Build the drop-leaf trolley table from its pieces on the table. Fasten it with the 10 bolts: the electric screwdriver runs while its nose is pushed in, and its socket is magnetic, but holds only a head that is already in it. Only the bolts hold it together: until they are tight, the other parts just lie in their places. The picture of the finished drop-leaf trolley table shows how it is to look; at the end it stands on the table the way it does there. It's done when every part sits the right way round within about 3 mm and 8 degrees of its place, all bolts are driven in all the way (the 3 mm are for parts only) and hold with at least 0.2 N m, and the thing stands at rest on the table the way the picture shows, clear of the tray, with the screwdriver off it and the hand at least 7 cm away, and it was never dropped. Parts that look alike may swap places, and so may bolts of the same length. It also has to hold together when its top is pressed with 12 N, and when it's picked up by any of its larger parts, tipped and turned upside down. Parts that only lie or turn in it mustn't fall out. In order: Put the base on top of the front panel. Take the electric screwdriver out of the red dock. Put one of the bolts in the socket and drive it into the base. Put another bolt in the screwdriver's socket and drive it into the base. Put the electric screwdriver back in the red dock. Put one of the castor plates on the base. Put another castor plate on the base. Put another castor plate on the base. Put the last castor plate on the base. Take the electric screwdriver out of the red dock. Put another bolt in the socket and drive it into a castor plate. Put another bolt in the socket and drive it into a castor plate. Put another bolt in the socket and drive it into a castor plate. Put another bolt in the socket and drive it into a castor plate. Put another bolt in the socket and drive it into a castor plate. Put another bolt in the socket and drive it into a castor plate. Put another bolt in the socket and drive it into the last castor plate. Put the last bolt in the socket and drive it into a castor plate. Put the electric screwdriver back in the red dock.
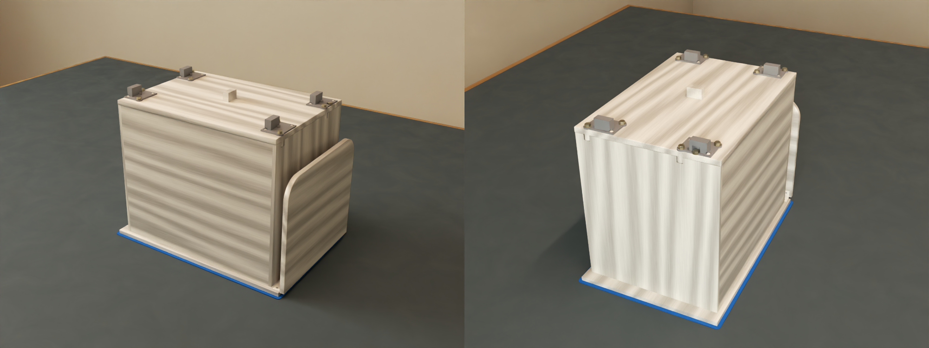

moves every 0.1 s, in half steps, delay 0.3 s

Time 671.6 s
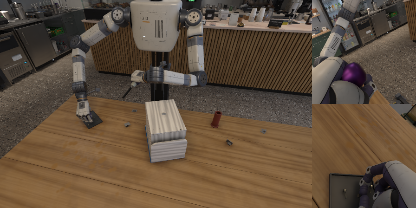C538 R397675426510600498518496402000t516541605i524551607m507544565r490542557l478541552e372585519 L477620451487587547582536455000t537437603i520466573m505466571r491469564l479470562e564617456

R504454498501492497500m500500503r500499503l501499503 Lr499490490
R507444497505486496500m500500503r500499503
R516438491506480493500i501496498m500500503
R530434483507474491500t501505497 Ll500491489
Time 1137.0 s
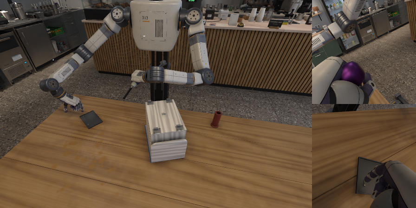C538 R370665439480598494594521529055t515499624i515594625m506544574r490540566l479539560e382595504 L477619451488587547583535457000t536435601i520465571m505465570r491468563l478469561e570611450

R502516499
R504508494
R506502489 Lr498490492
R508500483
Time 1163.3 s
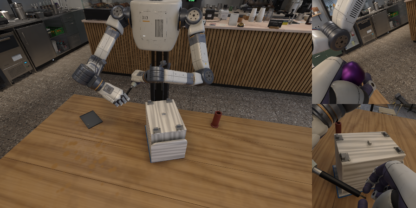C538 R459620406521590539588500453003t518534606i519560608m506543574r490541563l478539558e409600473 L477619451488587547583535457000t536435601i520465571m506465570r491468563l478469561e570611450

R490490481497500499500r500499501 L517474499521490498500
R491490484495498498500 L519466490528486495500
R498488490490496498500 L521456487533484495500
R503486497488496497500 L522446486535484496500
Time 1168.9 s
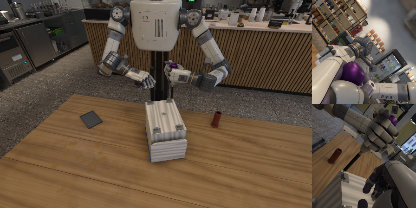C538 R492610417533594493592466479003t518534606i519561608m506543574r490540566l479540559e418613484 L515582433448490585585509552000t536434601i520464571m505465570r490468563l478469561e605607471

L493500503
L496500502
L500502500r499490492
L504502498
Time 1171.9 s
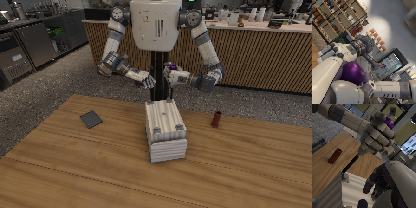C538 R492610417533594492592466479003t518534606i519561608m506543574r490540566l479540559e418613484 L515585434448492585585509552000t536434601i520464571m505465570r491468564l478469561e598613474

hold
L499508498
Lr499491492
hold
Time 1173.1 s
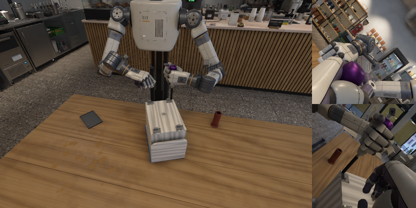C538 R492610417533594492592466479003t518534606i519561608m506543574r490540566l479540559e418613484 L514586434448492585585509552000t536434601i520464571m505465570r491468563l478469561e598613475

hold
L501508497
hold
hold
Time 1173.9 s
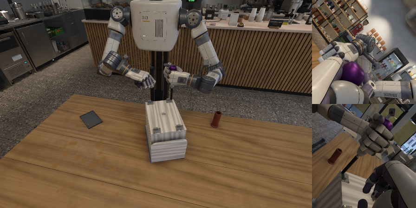C538 R492610417533594492592466479003t518534606i519561608m506543574r490540566l479540559e418613484 L514586434448492585585509552000t536434601i520464571m505465570r491468563l478469561e598613475

hold
hold
L501508497
Lr498490492
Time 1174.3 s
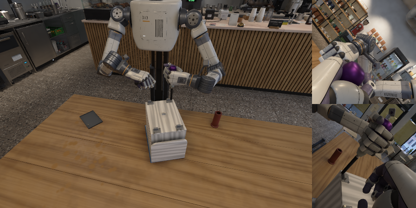C538 R492610417533594492592466479003t518534606i519561608m506543574r490540566l479540559e418613484 L514586434448492585585509552000t536434601i520464571m505465570r491468563l478469561e598613475

hold
hold
L501508497
hold
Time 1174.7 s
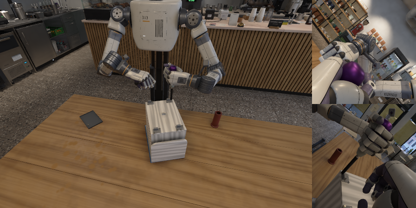C538 R492610417533594492592466479003t518534606i519561608m506543574r490540566l479540559e418613484 L514586434448492585585509552000t536434601i520464571m505465570r491468563l478469561e598613475

Lm501490486
L499508498
hold
hold
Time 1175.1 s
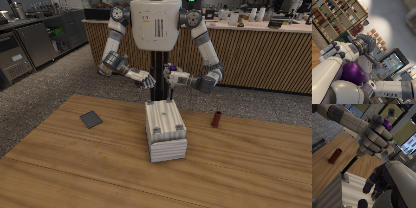C538 R492610417533594492592466479003t518534606i519561608m506543574r490540566l479540559e418613484 L515586434448492585585509553000t536434601i520464571m505465570r491468564l478469561e598613475

hold
Le463526516
Lr499491492l500492488
Lt498494497
Li501493483
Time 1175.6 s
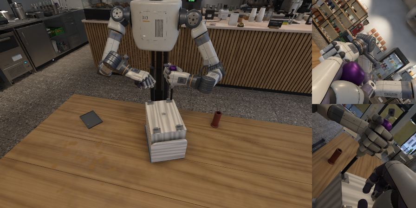C538 R492610417533594492592466479003t518534606i519561608m506543574r490540566l479540559e418613484 L515586434448492585585509552000t536434601i520464571m505465570r491468564l478469561e596614476

hold
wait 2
Lt498495497
hold
hold
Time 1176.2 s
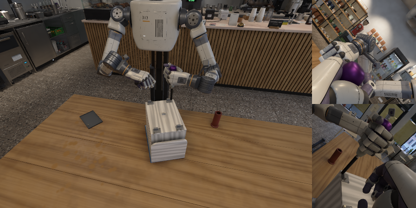C538 R492610417533594492592466479003t518534606i519561608m506543574r490540566l479540559e418613484 L514586434448492585585509552000t536435602i520464571m505465570r491468563l479469561e594616476

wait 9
Lr499490492
hold
Li502493482
hold
Lt497496498
hold
hold
Ll501491488
hold
hold
hold
Li501493482
hold
hold
hold
Lt498495497
Ll500491488
Lm502490486
hold
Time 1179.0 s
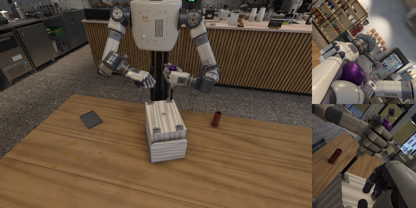C538 R492610417533594492592466479003t518534606i519561608m506543574r490540566l479540559e418613484 L514586434448492585585509552000t536435602i520464571m505465570r491468563l479469561e594616476

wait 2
Ll500492488
R499500498t500496500i499504500 Lm501490486
R488506498500504500500t499486501i498515500 L501500497
R472514501503508503500t497482507i496525511 L501488497
R454522504507512506500t498479515i497528517 L501474497
R442528507508516508500t499479516i499519514e474506537 L499462498
R430534508508522509500t500484511 L499452503496502500500
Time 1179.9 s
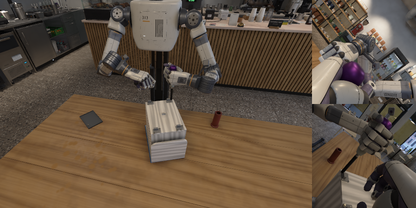C538 R489611417532594492591467476022t517522608i516574611m506544574r490540566l479540559e416613486 L515585434448492585585509552000t536435602i520464571m505465570r491468563l478469561e594616476

R421538510508524509500t501491504i501502501 L494454507487506501500
R414540508509526511500t500497501 L478470509477510503500
R411542510509526511500t500499500 L459490515469514504500
R408542509511526511500t499499500 L442508523466516506500
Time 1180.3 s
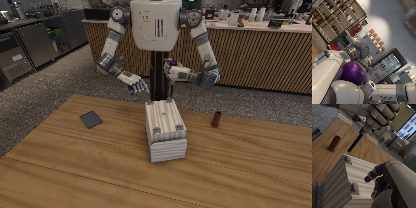C538 R476617419526596494589474462053t516500624i515594625m506544574r490540566l479540559e410614494 L514577434450493586586511551000t536435602i520464571m505465570r491468563l478469561e594614472

R409544511511526511500 L434516528463516505500
R411544510509526511500e471496545 L433520531463516505500i502493482l500491489
R413542509509526511500 L438520529463516505500
R413540509511526511500 L447524525463516505500
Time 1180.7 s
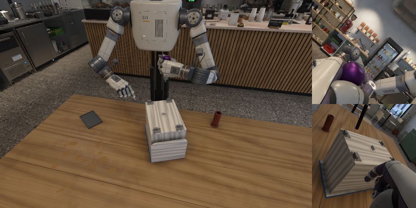C538 R457626421518598497582483445055t515499625i515594625m506544574r490540566l479540559e402613504 L504578438459511591589524538000t536435602i520464571m505465570r491468563l478469561e586615465

R410540508512524512500 L457524521462516503500
R410536508509524511500 L462528518462516503500
R408532509509522511500 L462530518463516505500
R406530510508522509500 L464536518463516505500
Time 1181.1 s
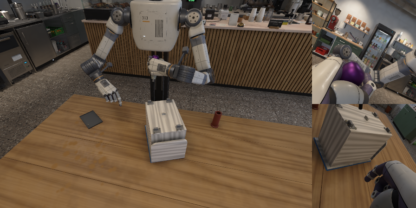C538 R439634423510599502571494430055t515499625i515594625m506544574r490540566l479540559e396611513 L494584443469532589592534520000t536435602i520464571m505465570r491468563l478469561e577616460

R406528510508522509500 L466540517463516505500
R408528509508522509500e485488522 L468544516461516506500
R408528509508522509500 L468546516461516506500
R410534508509522511500 L471550514463516505500
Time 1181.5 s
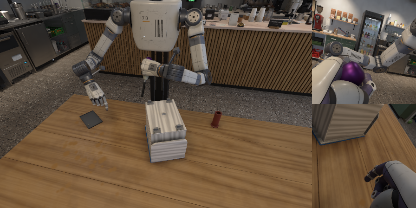C538 R420641424504600506560502420055t515499625i515594625m506544574r490540566l479540559e391608518 L487592446477553582592540500000t536435602i520464571m505465570r491468563l478469561e571615456

R413540509509524511500 L474554515463516505500
R423544507509524511500 L478558514463516505500
R435546506509524511500 L479558513463516505500
R454548504509522511500 L482554510467514505500
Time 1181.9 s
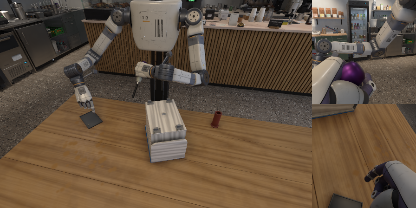C538 R402647426499599512546511412055t515499625i515594625m506544574r490540566l479540559e389606521 L481603449484571569589541479000t536435602i520464571m505465570r491468563l478469561e566615455

R473546503507518510500 L488548507471512504500
R489542500504512505500 L492536506477508503500
R497536499501506502500 L495526504484506503500
R502524499 L499514503
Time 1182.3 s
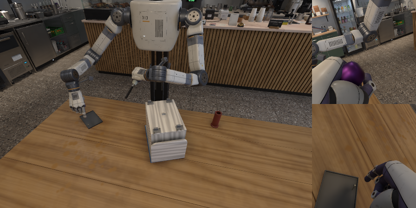C538 R391657427495598519531520407055t515499625i515594625m506544574r490540566l479540559e389606521 L478615450487584553584537461000t536435602i520464571m505465570r491468563l478469561e564615455

hold
R500502500
L500498500498500501500
Lt497495496
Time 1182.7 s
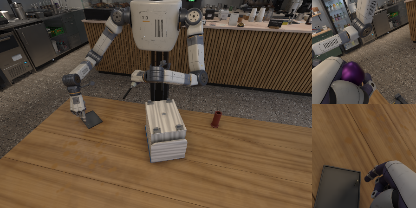C538 R391662427495598520528520406055t515499625i515594625m506544574r490540566l479540559e391607521 L477619451488587548583535457000t536435602i520464571m505465570r491468563l478469561e565615455

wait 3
Lt498496498
hold
R501502502
R502512499 Lr498490493
R502524499 Lt498496498
R502528499
R500524500 Lm501489487
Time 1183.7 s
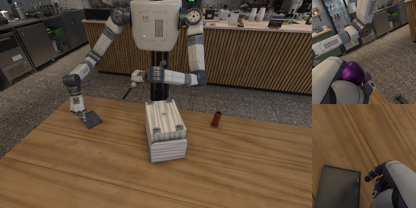C538 R391663427494598520528520406055t515499625i515594625m506544574r490540566l479540559e391608521 L477619451488587547583535457000t536434601i520464571m505465570r491468563l478469561e565615455

R500520500
R498516501501500502500
R500510500 Lt498496498l500492488
Lr499491492
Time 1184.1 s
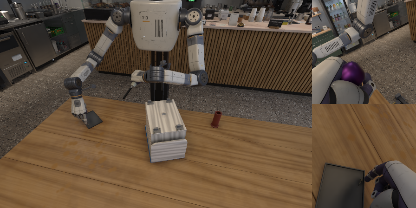C538 R391668427495598520528520406055t515499625i515594625m506544574r490540566l479540559e392609520 L477619451488587547583535457000t536435601i520464571m505465570r490468564l478469561e565615455

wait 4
R500502500 Li501493483
R500504500 Ll501491488
R500504500 Lm502490486
R501504502
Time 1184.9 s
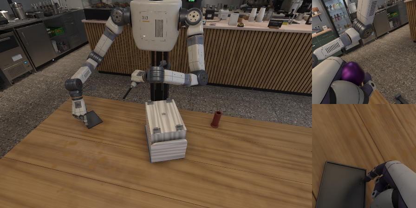C538 R391669427494598520528521406055t515499625i515594625m506544574r490540566l479540559e393609520 L477619451488587547583535457000t536435601i520464571m505465570r491468563l478469561e565615455

R502504504
R503504503
R505504502
R506506504i500500501 Lr499490492
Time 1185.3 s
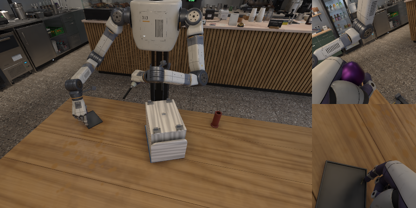C538 R391670427494598520528521406055t515499625i515594625m506544574r490540566l479540559e393609520 L477619451488587547583535457000t536435601i520464571m506465570r491468563l479469561e565615455

Ri500500501
R504504505
R507504506 Li502493483
R509502505
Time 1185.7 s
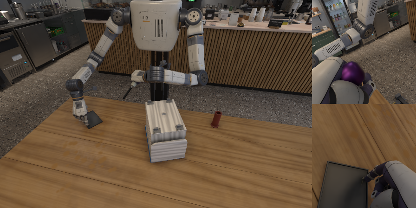C538 R392670427494598519528520406055t515499625i515594625m506544574r490540566l479540559e393610521 L477619451488587547583535457000t536435601i520464571m506465570r491468563l479469561e565615455

R509500505 Ll500492488
R509500507
R510502509
R511502506 Lt497496498
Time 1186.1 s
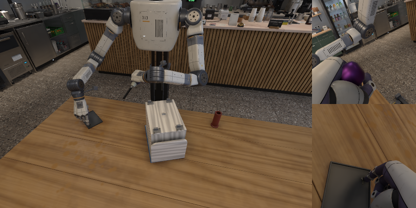C538 R393671428494598520528521406055t515499625i515594626m506544574r490540566l479540559e394610522 L477619451488587548583535457000t536435601i520464571m506465570r491468563l479469561e565615455

R511502506
R509502505
hold
Ri500500499
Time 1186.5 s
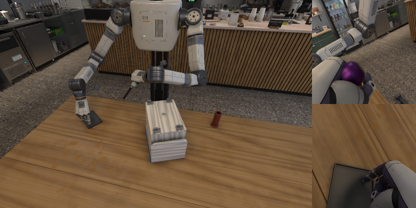C538 R395671430494598520528521406055t515499625i515594626m506544574r490540566l479540559e394610523 L477619451488587547583535457000t536435601i520464571m506465570r491468563l478469561e565615455

hold
Ri500499499 Lm501490487
R501500502e480484500
R501494502
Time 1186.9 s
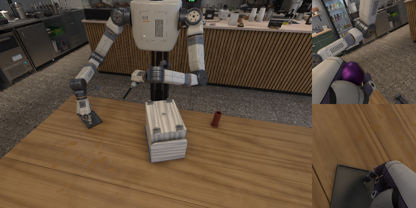C538 R396671430494598520528521406055t515499625i515595625m506544574r490540566l479540559e394610524 L477619451488587547583535457000t536435601i520464571m506465570r491468563l478469561e565615455

R498486501i501500501
R500474500
R499462498i500500501 Lt498495498l500491489
R500458500
